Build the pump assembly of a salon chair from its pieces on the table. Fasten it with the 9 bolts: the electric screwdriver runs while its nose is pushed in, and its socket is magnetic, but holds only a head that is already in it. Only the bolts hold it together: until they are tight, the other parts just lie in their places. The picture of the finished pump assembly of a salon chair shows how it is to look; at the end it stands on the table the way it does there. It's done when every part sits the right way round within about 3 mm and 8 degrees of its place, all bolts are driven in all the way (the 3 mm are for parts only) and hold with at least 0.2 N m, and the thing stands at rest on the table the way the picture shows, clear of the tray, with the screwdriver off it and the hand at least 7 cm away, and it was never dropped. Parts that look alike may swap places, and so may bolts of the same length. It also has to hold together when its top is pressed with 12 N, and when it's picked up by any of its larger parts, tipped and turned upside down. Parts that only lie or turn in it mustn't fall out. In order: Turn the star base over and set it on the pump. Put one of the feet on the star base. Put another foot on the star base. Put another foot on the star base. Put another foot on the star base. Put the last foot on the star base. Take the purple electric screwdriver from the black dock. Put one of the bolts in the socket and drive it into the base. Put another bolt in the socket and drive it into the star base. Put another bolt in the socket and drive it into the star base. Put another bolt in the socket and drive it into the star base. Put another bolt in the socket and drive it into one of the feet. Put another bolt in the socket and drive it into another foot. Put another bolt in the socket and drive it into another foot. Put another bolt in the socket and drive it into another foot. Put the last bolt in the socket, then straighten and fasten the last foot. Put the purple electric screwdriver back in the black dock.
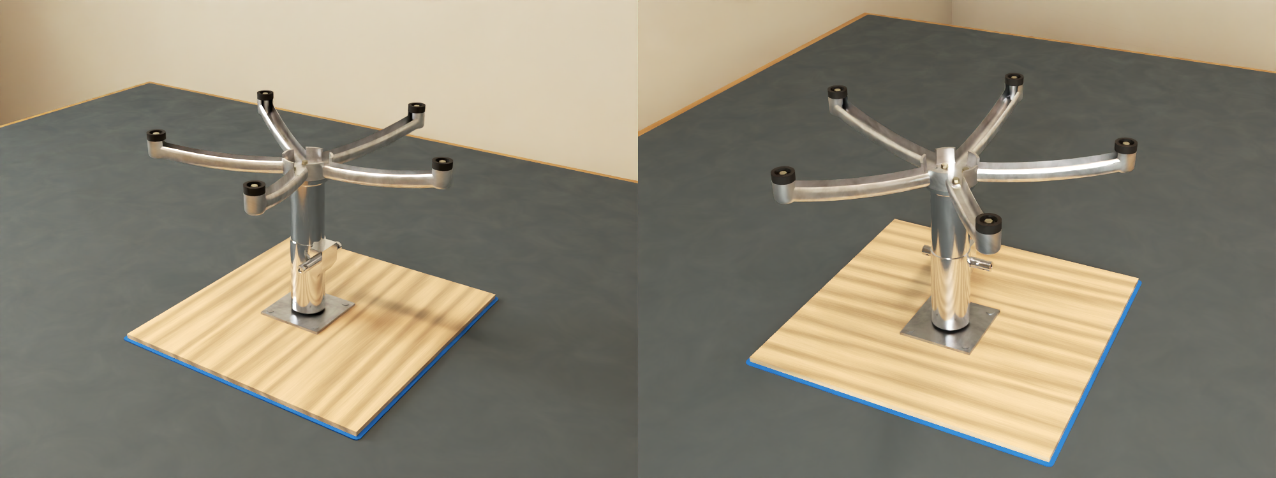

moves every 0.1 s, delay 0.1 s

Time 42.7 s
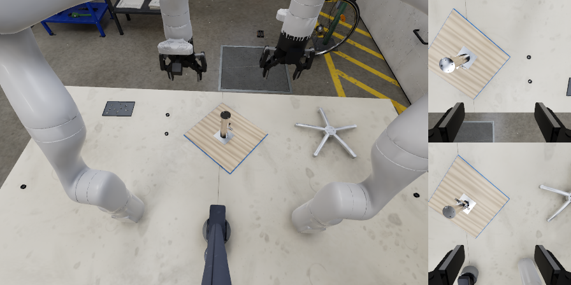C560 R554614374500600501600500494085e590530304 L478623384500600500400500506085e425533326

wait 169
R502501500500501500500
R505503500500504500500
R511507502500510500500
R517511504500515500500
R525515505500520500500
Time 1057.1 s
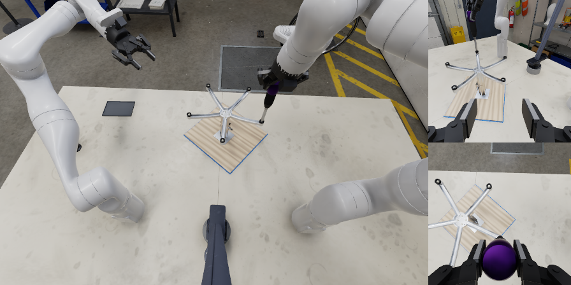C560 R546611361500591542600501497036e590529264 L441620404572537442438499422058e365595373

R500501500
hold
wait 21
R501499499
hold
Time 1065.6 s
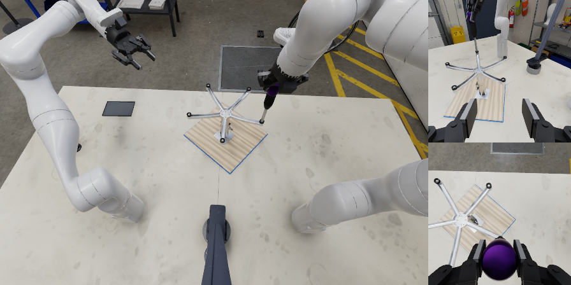C560 R546612361500591542600501497036e590529263 L441620404572537442438499422058e365595373

hold
R500504500
R500505500
hold
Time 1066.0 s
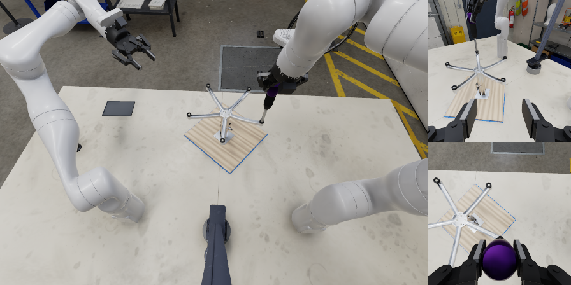C560 R546612361500591542600501497036e590529264 L441620404572537442438499422058e365595373

hold
hold
R500505500
hold
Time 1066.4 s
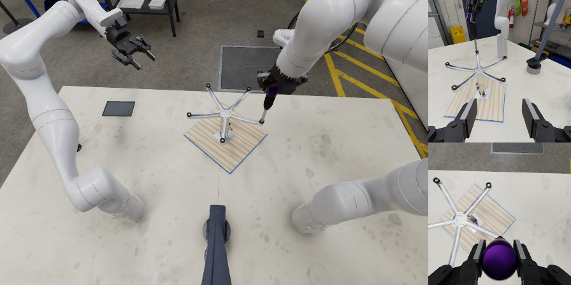C560 R546613361500591542600501497036e590529264 L441620404572537442438499422058e365595373

R500505500
hold
R500505500
hold
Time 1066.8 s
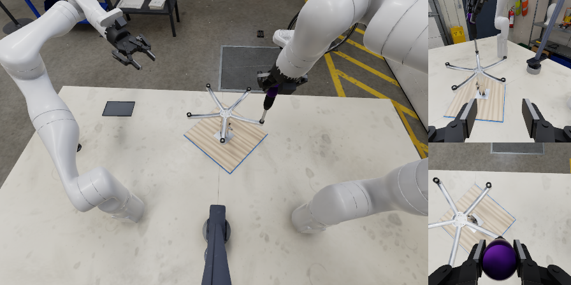C560 R546613361500591542600501497036e590529264 L441620404572537442438499422058e365595373

R500505500
hold
R500505500
hold
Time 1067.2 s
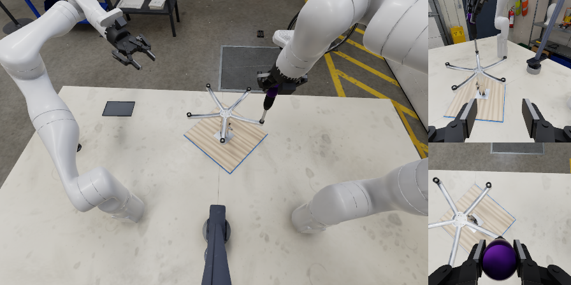C560 R546613361500591542600501497036e590529264 L441620404572537442438499422058e365595373

hold
R500505500
hold
hold
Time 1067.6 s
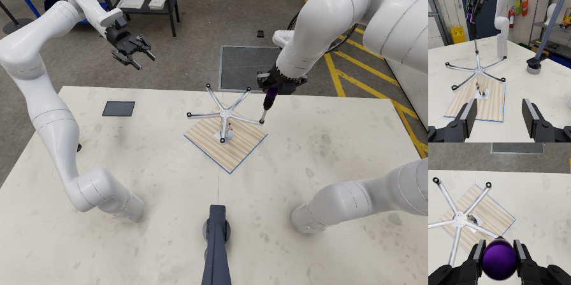C560 R546613361500591542600501497036e590529264 L441620404572537442438499422058e365595373

R500505500
hold
hold
R500505500
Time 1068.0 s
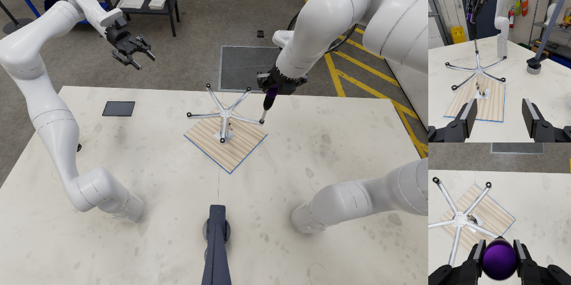C560 R546613361500591542600501497036e590529264 L441620404572537442438499422058e365595373

hold
hold
R500505500
hold
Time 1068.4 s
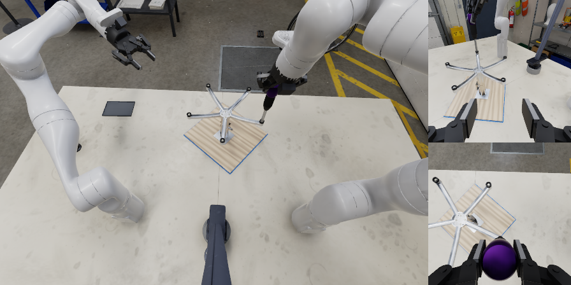C560 R546613361500591542600501497036e590529264 L441620404572537442438499422058e365595373

hold
Re508499508
R500505500
hold
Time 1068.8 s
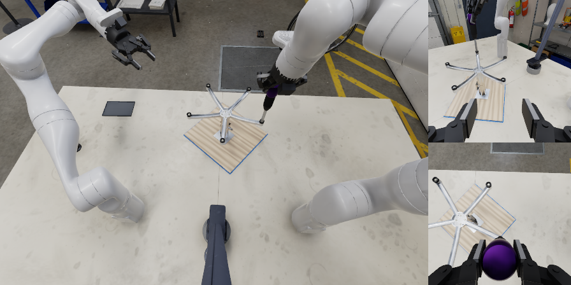C560 R546613361500591542600501497036e591528265 L441620404572537442438499422058e365595373

hold
hold
hold
hold
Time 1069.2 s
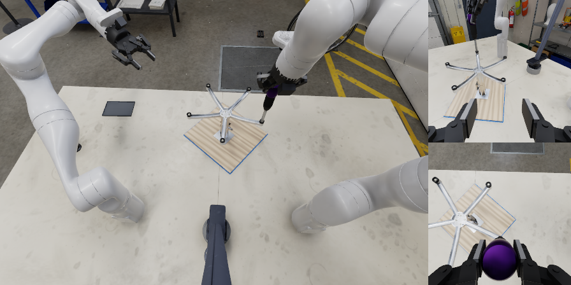C560 R546614361500591542600501497036e592528265 L441620404572537442438499422058e365595373

hold
hold
hold
hold
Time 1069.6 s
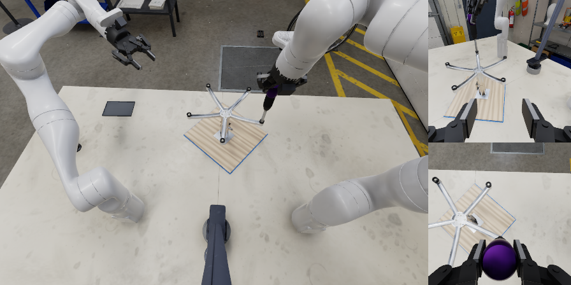C560 R546614361500591542600501498036e592528265 L441620404572537442438499422058e365595373

R501505500
hold
R500505500
hold
hold
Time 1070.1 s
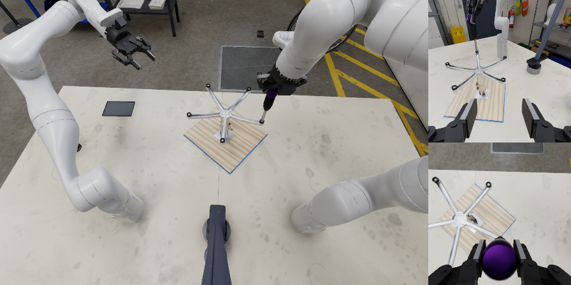C560 R546614361500591542600501497036e592528265 L441620404572537442438499422058e365595373

hold
hold
hold
hold
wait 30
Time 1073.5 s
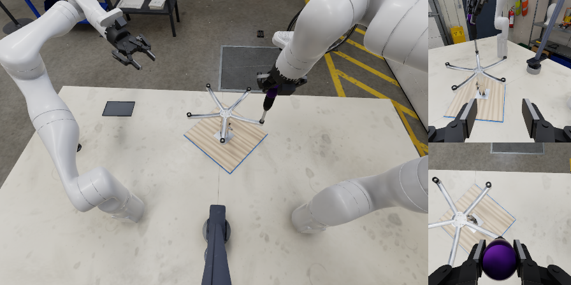C560 R546614361500591542600501497036e592528265 L441620404572537442438499422058e365595373

hold
hold
hold
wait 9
R500504500 L502501499
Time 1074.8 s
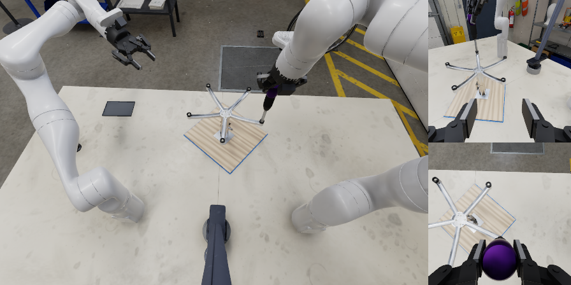C560 R546614361500591542600501497036e592528265 L441620404572537442438499422058e365595373

R500503500 L505503496
R500500500 L510505492
R500497500 L515507488
R498492500 L519509486
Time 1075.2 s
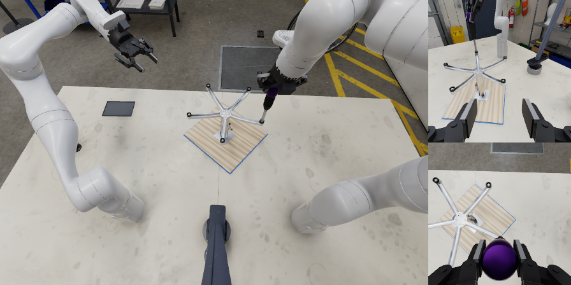C560 R546613361500591542600501497036e592528265 L444622402572537442438499422058e364595372

R494485502 L520510485
R485475504 L517508487
R475473507 L512505491
R467474510 L506502495
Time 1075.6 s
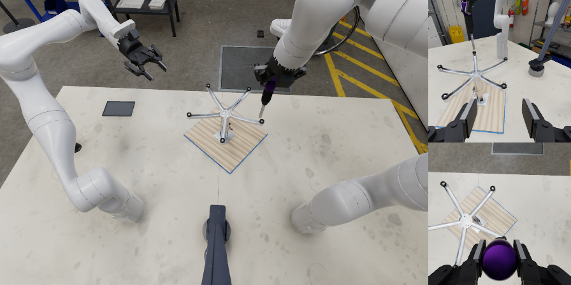C560 R542606362500591541600501497036e592528267 L452626396572537442438498422058e362593370

R460475513 L502501497
R457476516500498500500
R457477519500497501500 L500500500
R459479522500495502500
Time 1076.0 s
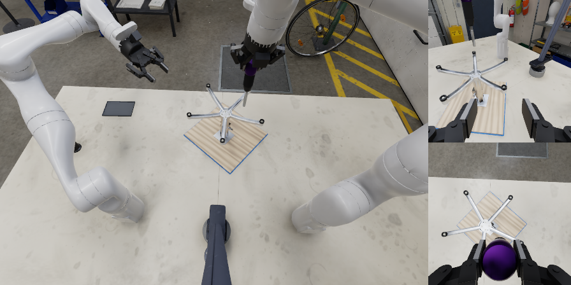C560 R525596369500591541600501499036e586527282 L453626395572537442438499422058e361593369

R459481524499494502500
R459484525499493502500
R457489524499492502500
R456495522500492502500
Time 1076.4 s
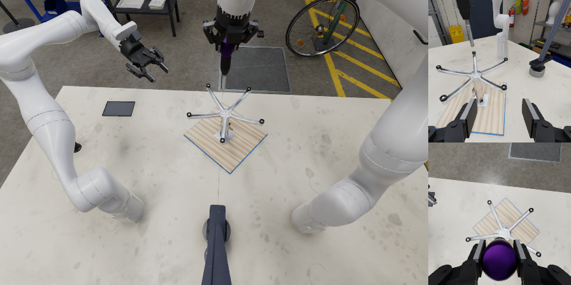C560 R508588379494592539600503508036e577529301 L453626395572537442438499422058e361593369

R455502520501492502500
R454510515501492501500
R455517512501492500500
R457524509501493500500
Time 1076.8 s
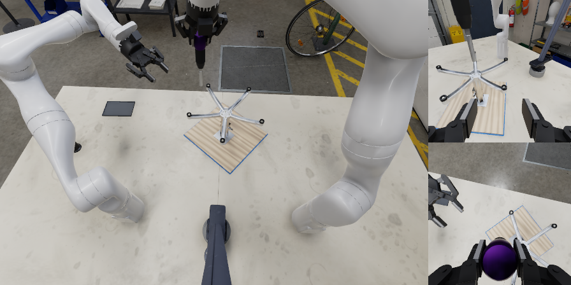C560 R488591387488592537598504520036e564535315 L453626395572537442438499422058e361593369

R460529506502493500500
R464533501502493500500
R468537497502493499500
R473537495502494499500
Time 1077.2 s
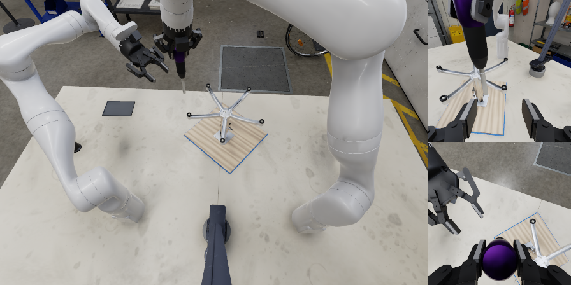C560 R472604389486591538595503530036e554541323 L453626395572537442438499422058e361593369

R478534494501495499500
R484526494501496500500
R490518495
R495510497500499500500
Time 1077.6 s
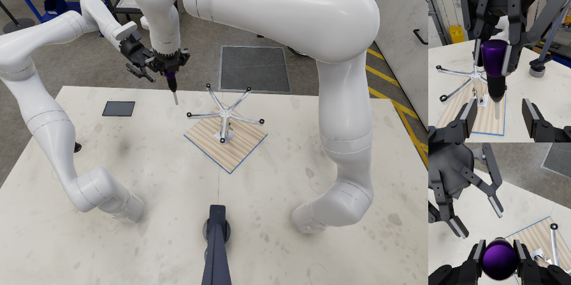C560 R463618387484591538593501536036e548545325 L453626395572537442438499422058e361593369

hold
hold
hold
R501499500
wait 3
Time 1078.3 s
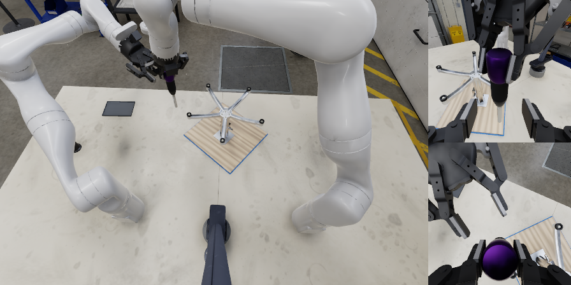C560 R462620387484591538593501537036e548545325 L453626395572537442438499422058e361593369

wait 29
L502500499
L504502497
L508504494
L512506491
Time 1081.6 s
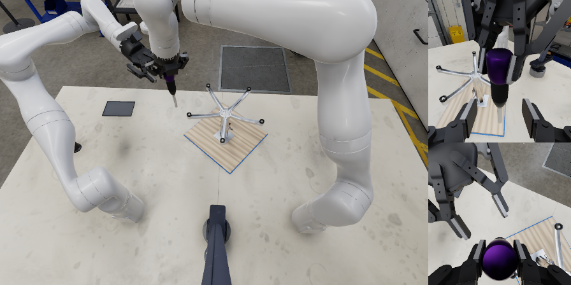C560 R462620387484591538593501537036e548545325 L454626394572537442438499422058e361593369

L515508488
L517509486
L516508487
L514507489
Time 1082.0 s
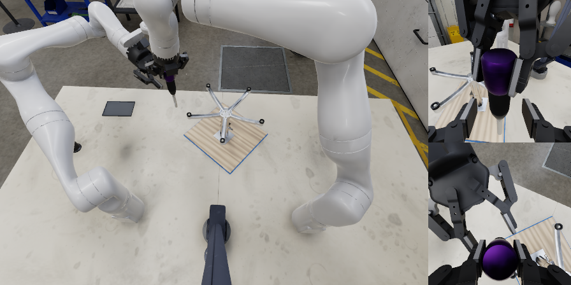C560 R462620387484591538593501537036e548545325 L460630389572537441438499422058e361592369

L510505492
L506503495
L503502498
hold
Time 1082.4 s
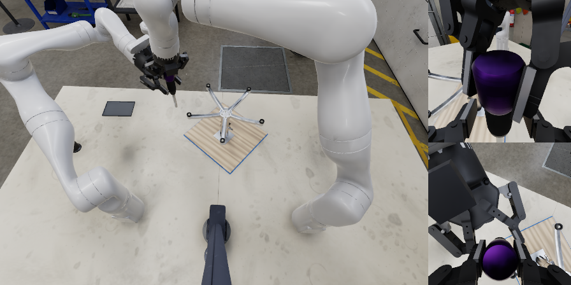C560 R462620387484591538593501537036e548545325 L465632385572537442438499422058e361592368

hold
L500500500500500500460
L500500500500500500460
L500500500500500500460
L500500500500500500460
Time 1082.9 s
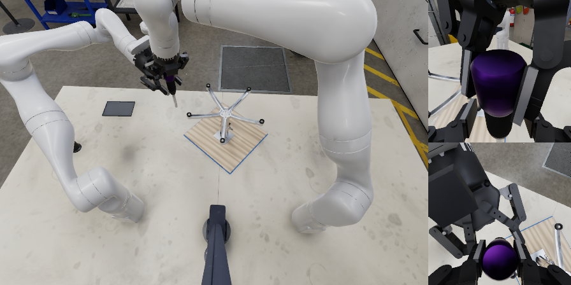C560 R462620387484591538593501537036e548545325 L465632385572537442438499422056e360592368

L500500500500500500465
hold
R500500500
hold
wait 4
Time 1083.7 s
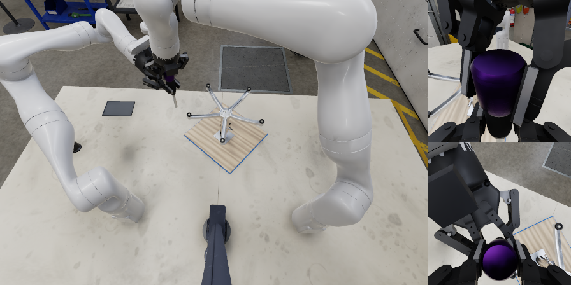C560 R462620387484591538593501537036e548545325 L465632385572537442438499422030e360592368

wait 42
R500500500500500500522
hold
hold
hold
hold
hold
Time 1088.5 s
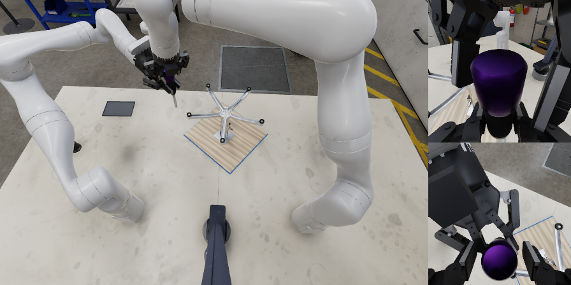C560 R462620387484591538593501537058e548545325 L465632385572537442438499422030e360592368

hold
L500499500
R500499500
R500496498
R501492497
R503484493
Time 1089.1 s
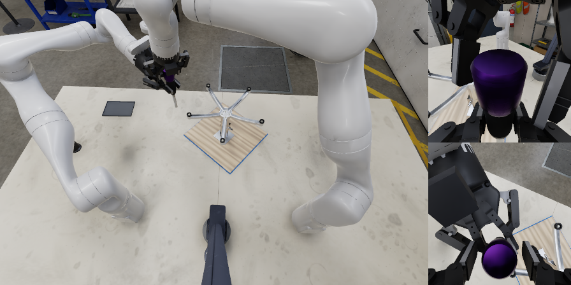C560 R462619386484591538593501537058e548545325 L465632385572537442438499422030e360592368

R505478491
R504474490 L495500499501498501500e493500494
R504476491 L488500498501496501500
R504481492 L477501496501492501500
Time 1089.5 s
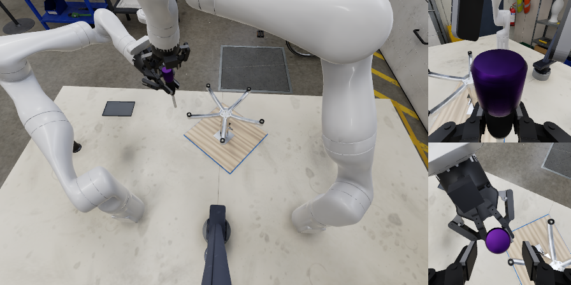C560 R464609382484591538593501537058e549543322 L464633385573538443439499421030e360592368

R503488495 L468502494501489502500
R501495498 L457503494501486503500
L451503492501484504500
R500499500 L448504491501483503500
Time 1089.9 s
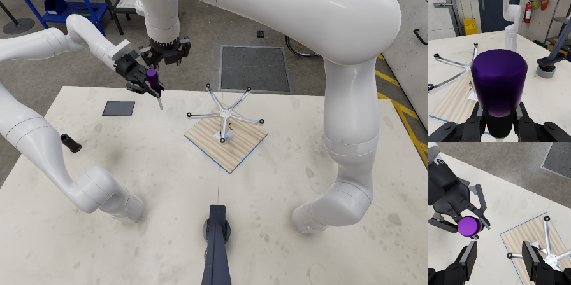C560 R465605380484591538593501537058e550542320 L449634382580541457454498411030e347588352

L449504490501483503500
L449504491501483503500
L448504491501483502500
L448505492500483501500
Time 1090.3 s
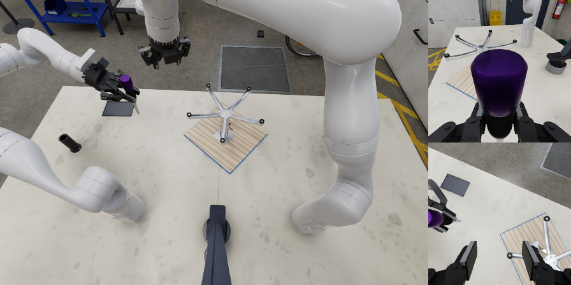C560 R465604380484591538593501537058e550542320 L426636379587545480478499402030e334582324

L448505491500483501500
L449505491500484501500
L448505491501483501500
L449505492501483500500
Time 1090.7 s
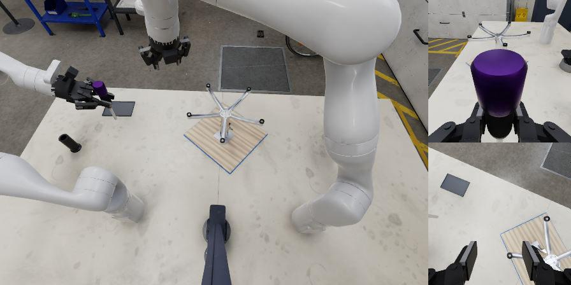C560 R465605380484591538593501537058e550542320 L404638375589546503504499400030e329581299

L449506491501483499500
L449506491500483498500
L448507491500483498500
L449507491501484498500
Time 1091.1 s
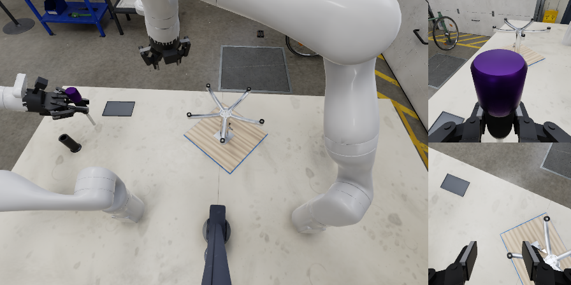C560 R465605380484591538593501537058e550542320 L381641371586544526529499404030e329583278

L449508491501484498500
L449510492501483498500
L450511492502483497500
L456513492502485497500
